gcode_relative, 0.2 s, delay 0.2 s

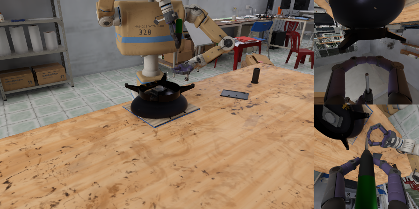R 364 43 312, 21 29 -93, -82 57 0, 26, tips 0 -22 146, 0 21 146. L 367 42 138, 64 -77 0, 77 64 0, 0, tips 0 7 129, 0 -6 130. Base. Camera 1518 -425 542, -86 26 -43, 30 96 0

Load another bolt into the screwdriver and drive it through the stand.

T1 G91 G1 X0.0 Y0.0 Z0.0 A0.0 B0.0 C0.0 S11.6
